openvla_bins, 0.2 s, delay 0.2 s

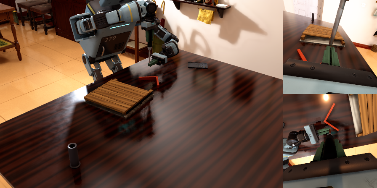R 54 -358 1885, 0 87 49, -68 37 -64, 29. L 61 -204 1983, -67 49 -56, -74 -34 58, 2. Base. Camera 920, 0 -87 -50

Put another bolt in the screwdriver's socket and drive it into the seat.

128 128 128 128 128 128 0 128 124 126 128 128 128 7 128 128 128
